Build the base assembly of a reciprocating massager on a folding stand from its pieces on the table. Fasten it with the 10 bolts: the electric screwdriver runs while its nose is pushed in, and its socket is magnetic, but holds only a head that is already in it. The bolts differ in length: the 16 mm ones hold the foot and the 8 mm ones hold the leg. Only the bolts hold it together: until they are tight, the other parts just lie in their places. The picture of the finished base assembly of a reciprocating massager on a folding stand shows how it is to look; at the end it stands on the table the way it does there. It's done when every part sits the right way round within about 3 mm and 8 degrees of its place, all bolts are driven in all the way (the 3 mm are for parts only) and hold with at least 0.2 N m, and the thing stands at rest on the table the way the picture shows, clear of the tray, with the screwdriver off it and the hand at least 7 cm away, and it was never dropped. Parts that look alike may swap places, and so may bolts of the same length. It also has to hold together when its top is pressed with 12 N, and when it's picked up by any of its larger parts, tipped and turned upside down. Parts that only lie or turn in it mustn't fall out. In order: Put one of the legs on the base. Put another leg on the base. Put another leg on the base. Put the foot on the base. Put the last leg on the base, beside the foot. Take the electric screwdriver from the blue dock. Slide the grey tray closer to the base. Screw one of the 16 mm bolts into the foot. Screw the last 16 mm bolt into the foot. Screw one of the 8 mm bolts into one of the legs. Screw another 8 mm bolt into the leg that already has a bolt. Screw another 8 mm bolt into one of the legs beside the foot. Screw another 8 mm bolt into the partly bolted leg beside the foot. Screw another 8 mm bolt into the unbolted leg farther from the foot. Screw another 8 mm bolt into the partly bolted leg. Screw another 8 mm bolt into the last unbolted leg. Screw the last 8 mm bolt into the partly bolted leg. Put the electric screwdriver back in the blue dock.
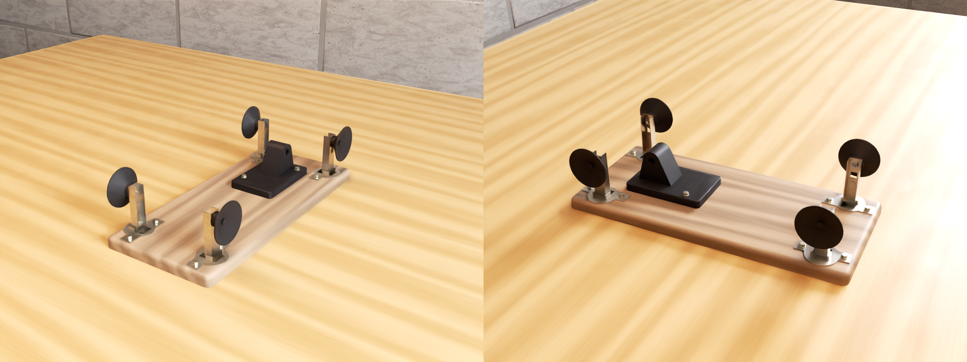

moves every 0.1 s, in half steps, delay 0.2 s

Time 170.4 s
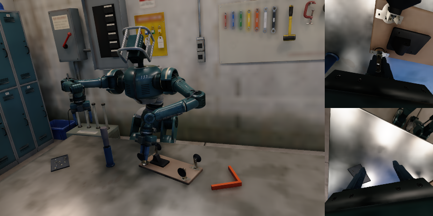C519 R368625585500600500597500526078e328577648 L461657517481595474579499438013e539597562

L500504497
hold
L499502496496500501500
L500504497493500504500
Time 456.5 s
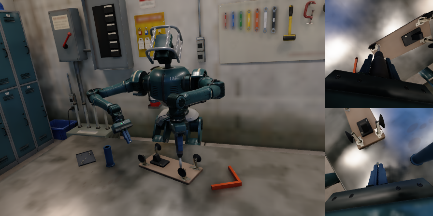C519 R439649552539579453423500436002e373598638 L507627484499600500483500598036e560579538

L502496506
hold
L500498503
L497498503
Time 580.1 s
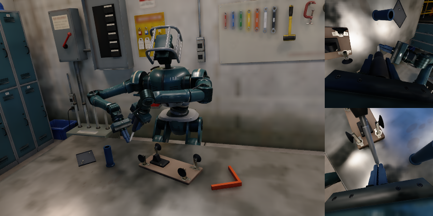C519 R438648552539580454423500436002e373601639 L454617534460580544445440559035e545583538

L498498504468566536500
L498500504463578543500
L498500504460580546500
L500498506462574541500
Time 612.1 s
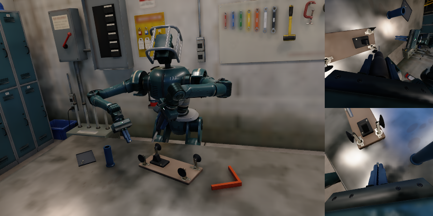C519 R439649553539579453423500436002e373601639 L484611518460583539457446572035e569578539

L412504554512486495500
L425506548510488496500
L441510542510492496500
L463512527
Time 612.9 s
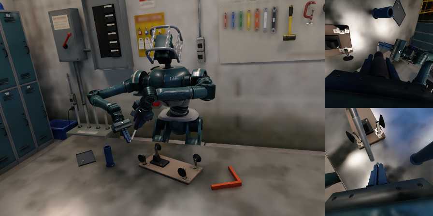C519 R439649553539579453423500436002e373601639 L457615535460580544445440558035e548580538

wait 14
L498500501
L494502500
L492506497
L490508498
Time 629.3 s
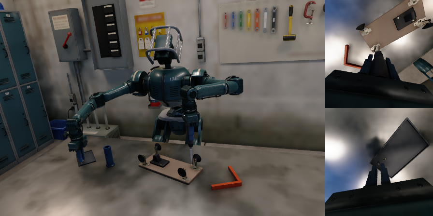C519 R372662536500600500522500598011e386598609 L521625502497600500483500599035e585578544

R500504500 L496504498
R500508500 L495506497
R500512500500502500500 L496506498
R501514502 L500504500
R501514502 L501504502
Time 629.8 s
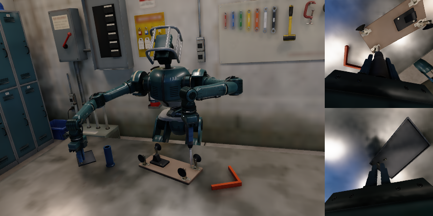C519 R372663536500600500522500598011e386599609 L520626501497600500483500599035e584578544

R501512502 L503504500
R502508499 L502502499
R502504499 L499502498
R500502500 L500502500499500498500
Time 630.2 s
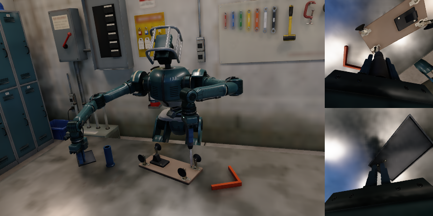C519 R372666536500600501523500597011e387600609 L521627501497600500483500599035e584579544

R498500501500500500497 L500502500
hold
hold
R500500500500500500497 L500498500
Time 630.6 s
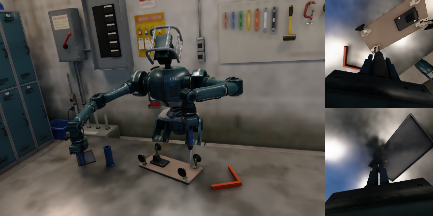C519 R372666536500600500522500597007e387600609 L520628501497600499483500599035e584579544

hold
hold
R500500500500504500500
R498500501500514500500
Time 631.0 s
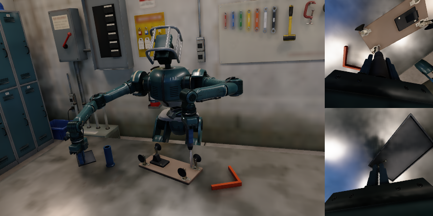C519 R372666536500600500523500597006e387600609 L520628501497600499483500599035e584579544

R497500503500530500500
R495500504500554500500
R495500504500574500500
R494500505500582500500e497494503
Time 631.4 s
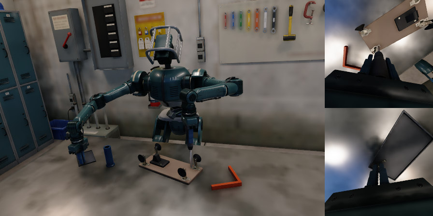C519 R372666536500600500539500592006e387600609 L520628501497600499483500599035e584579544

R494500505500578500500
R495500504500558500500
R498500504500536500500
R498500501500518500500
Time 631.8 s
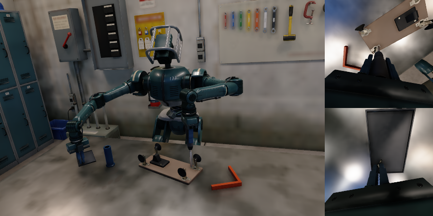C519 R371666538500600500585500552006e386600610 L520628501497600499483500599035e584579544

R500500500500506500505
hold
hold
hold
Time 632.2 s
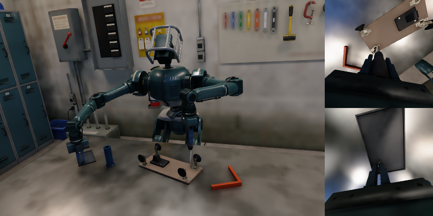C519 R371666538500600500589500545011e386600610 L520628501497600499483500599035e584579544

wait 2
R500498500
R500496500
R500492500
R500488497
R502486493
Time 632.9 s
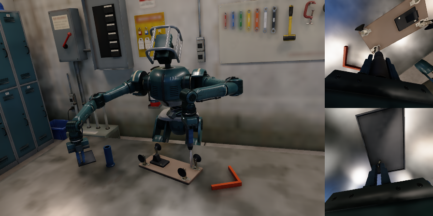C519 R371666538500600500589500545011e386600610 L520628501497600499483500599035e584579544

R503490492
R503494495500500500503
hold
R500500500500500500495
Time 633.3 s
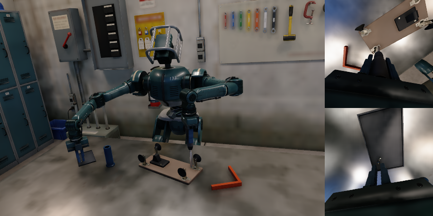C519 R371663537500600500589500545011e386599609 L520628501497600499483500599035e584579544

R500500500
hold
hold
hold
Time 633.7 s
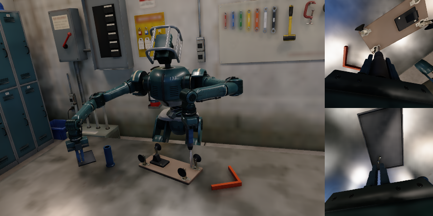C519 R371663537500600500589500545009e386598609 L520628501497600499483500599035e584579544

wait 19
R500502500 L500500500
R500506500 L500506500
R503510500 L502510499
R503512500 L502512499
R502514499 L502512499
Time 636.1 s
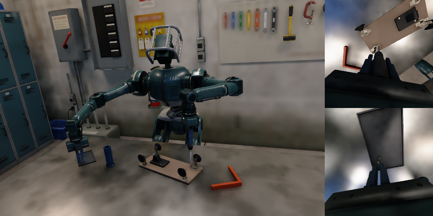C519 R372664537500600500589500545009e386599609 L520628501497600499483500599035e584579544

R499514498 L502512499
R499510498
R500506500 L503510500
R500504500
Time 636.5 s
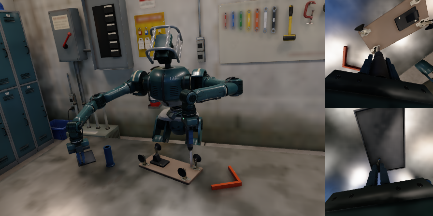C519 R372667537500600500589499545009e387600609 L520629501497600499483500599035e584579544

hold
L502512499
hold
hold
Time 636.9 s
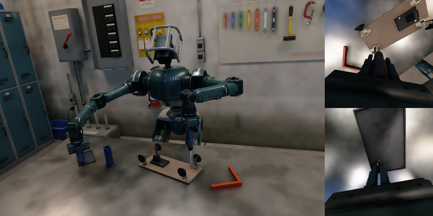C519 R372667537500600500589500545009e387600609 L520629501497600499483500599035e585579544

R499502498500500500492
hold
hold
hold
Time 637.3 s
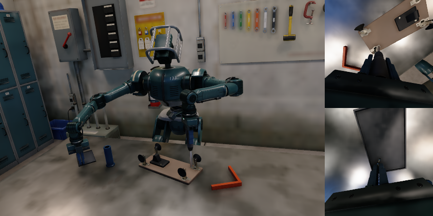C519 R372667537500600500589500545002e387600608 L520629501497600499483500599035e584579544

hold
hold
L503510500
hold
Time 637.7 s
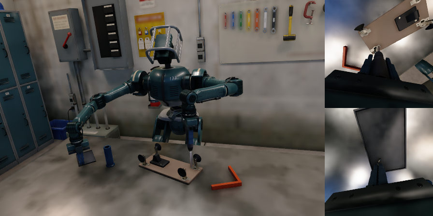C519 R372667537500600500589500545002e387600608 L520629501497600499483500599035e584579544

L502512499
hold
hold
hold
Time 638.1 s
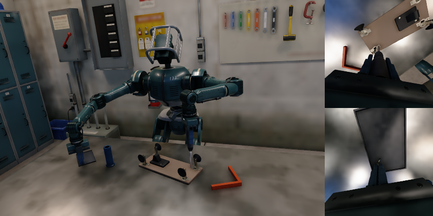C519 R372667537500600500589500545002e387600608 L520629501497600499483500599035e585579544

L503512500
hold
hold
hold
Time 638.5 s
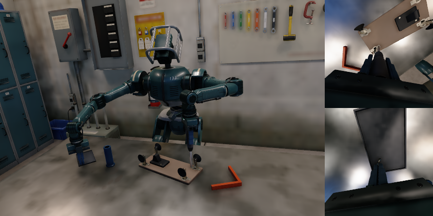C519 R372667537500600500589500545002e387600608 L520630502497600499483500599035e585579544

hold
L503512500
hold
hold
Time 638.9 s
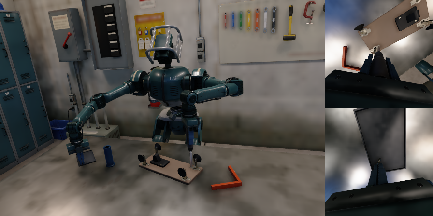C519 R372667537500600500589500545002e387600608 L520630501497600499483500599035e585580544

hold
L500512500
hold
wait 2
L502512499
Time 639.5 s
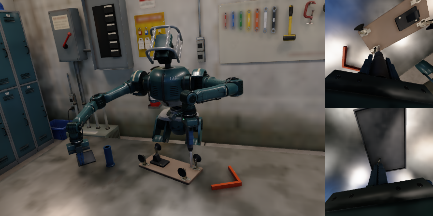C519 R372667537500600500589500545002e387600608 L520630502497600499483501599035e585580544

hold
hold
hold
hold
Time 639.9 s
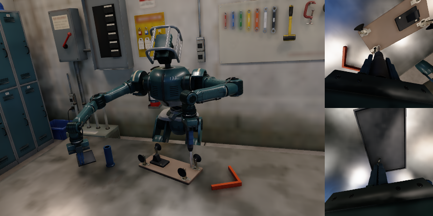C519 R372667537500600500589500545002e387600608 L520630501497600499483500599035e585580544

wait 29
R502498499 L500510503497500497500
R503490500500498500500 L498504510493500495500
R507480502499490498500 L496500520485500492500
R518470505496476498500 L491500529477500489500
R534470508493458495500 L488504535473500484500
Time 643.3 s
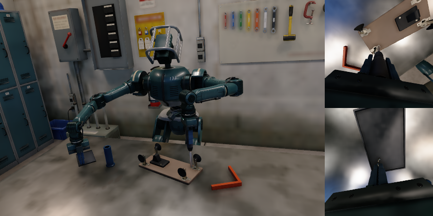C519 R372666537500600500589500546002e387600609 L520629502499600497483503599035e585579544

R545476511489440494500 L486510536470500484500
R552486513486426493500 L485512537470500484500
R554494513483420496500 L485514534470498484500
R555494511482420497500 L487512527475498487500
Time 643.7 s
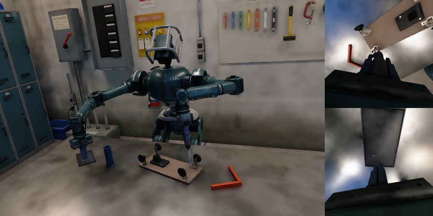C519 R378660538504600495571501571002e382598615 L517630510507597476484525596035e585577544

R556490512482420500500 L493508519484500490500
R557490514480418502500 L496502514489500494500
R557490514476418503500 L496492511
R557490514474420504500 L494476511
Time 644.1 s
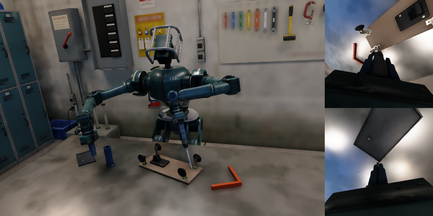C519 R390658541511598486517512598002e378599623 L514632516516590459487543589035e580576543

R556490515474422507500 L489456515501500502500
R554490513474422510500e491496524 L482444516507496508500
R554490513472422511500 L471440515515492514500
R554490513468424512500 L458442516523488520500
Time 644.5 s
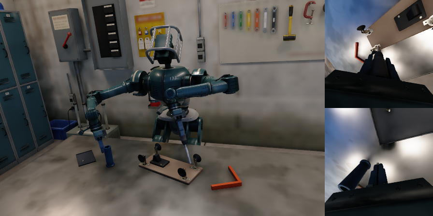C519 R403656544518595477457529586002e375600630 L512627518517589457487545588035e578574542

R556492515467424513500 L441442517529482527500
R556490515466426516500 L429450520533480532500
R559490515465426518500 L422464518538478531500e464498492
R557490516465428520500 L418478519538478528500
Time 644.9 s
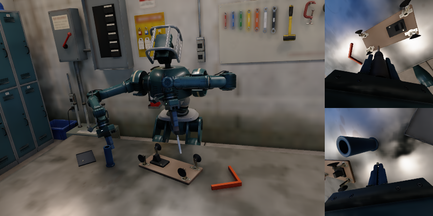C519 R415654546526591468416537538002e374600634 L503614522506596474473527592035e574570542

R556490518463430522500 L415488521539478527500
R554488516463432522500 L415496524541478525500
R552488513463436522500 L416502523541478522500
R543490510468446518500 L415506521543480521500
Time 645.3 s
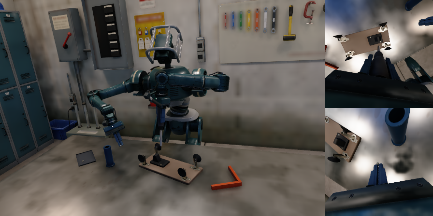C519 R429651550532585459406525478002e373600638 L485609526486599503455491589035e565572540

R532494506477462513500e498496501 L414512520544480520500
R518496503487478509500 L424518519540482515500
R507498502 L441524517532486512500
L459522514521490508500
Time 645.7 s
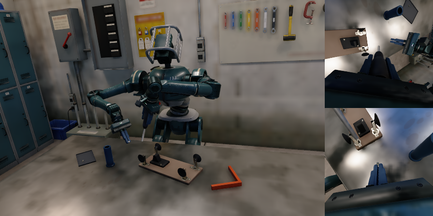C519 R438649552539580454421503439002e373601639 L466611531468589531446456572035e553579538

R501500502500500500500 L478516509511496504500
L491508505504500502500
R500500500
hold
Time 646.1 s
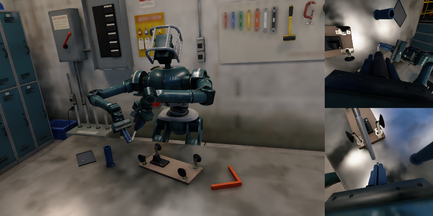C519 R439649553539579453423500436002e373600639 L457615534460581544444441558035e547586538

hold
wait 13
L496500498
L493502498
L492506499
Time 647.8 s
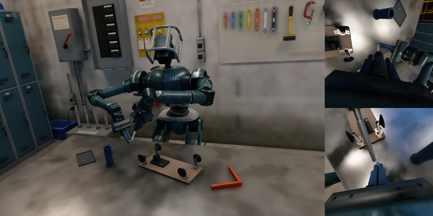C519 R439649553539579453423500436002e373600639 L456616534460580544445440558035e547586538

L493506501
L497504503
L498500504
L500500503
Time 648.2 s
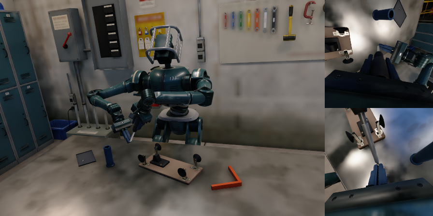C519 R439649553539579453423500436002e373600639 L454617534460580544445440558035e545587538

L500502503
hold
R500498500 L500502500
hold
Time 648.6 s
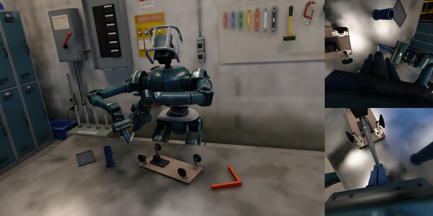C519 R439649553539579453423500436002e373600639 L454618535460580544445440558035e545587538

L498500501500504503500
L500500503491520511500
L498500504480540523500
L498498504471560534500
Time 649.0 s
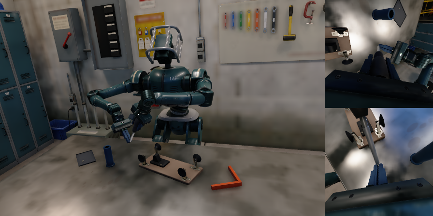C519 R439649553539580454423500436002e373600639 L454618535459580544446440559035e545587538

L500498506463574540500
L500498506459580544500
L500498506462578544500
L500500503468566536500
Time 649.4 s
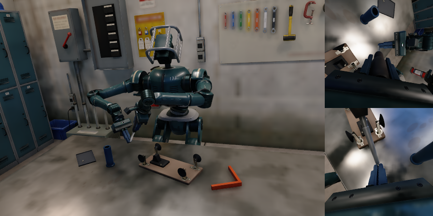C519 R439649553539580454423500436002e373600639 L454617535460580544490449585035e545589538

L500500503474552528500
L501498502486528515500
hold
hold
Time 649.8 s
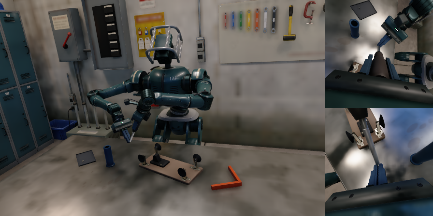C519 R439648553539580453423500436002e373600639 L454617536459580544546477586035e544592539

L500500500500500500500
hold
hold
hold
hold
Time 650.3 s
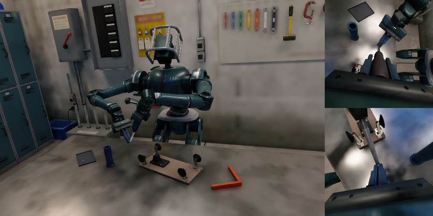C519 R439649553539580453423500436001e373600639 L454617536459580544550479584035e544592539

hold
hold
hold
hold
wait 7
